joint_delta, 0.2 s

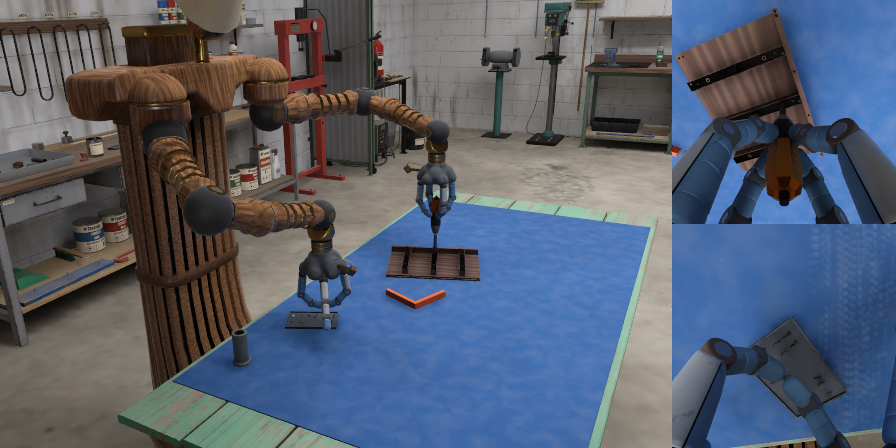R joints 39 82 -115 125 69 -74 -123, 488 -93 50, 0 0 -100, -83 -55 0, 6, tips 0 -13 163, 146 0 157, 0 12 163, -146 0 158. L joints 77 89 -98 108 86 -82 -14, 595 488 177, 1 -1 -100, -71 71 -1, 24, tips 0 21 179, 22 0 178, 0 -23 179, -22 0 178. Torso joints 317. Base. Camera 1338 -1448 866, -48 81 -33, 87 50 -3

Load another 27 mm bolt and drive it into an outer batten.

R500500500500501500500501t500500500i500500500m500500500r500500500 L499497497498497502499485t498474484i470500481m499537475r532501479 B500500500
